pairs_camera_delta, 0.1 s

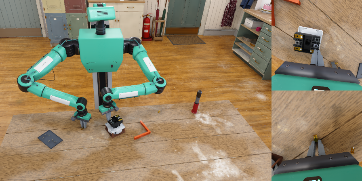R -377 259 1588, -5 81 58, -95 -23 23, 10. L -189 192 1506, -2 80 60, -82 33 -47, 0. Base. Camera 1166, 5 -81 -58

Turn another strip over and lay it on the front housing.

R: position x=-1 y=+1 z=+1 rotation rx=+0.2 ry=+0.0 rz=+0.1 grip=-3 | L: position x=-1 y=+1 z=-1 rotation rx=+0.0 ry=+0.1 rz=+0.0 grip=+14 | base forward=+0 left=+0 turn_left=+0.0
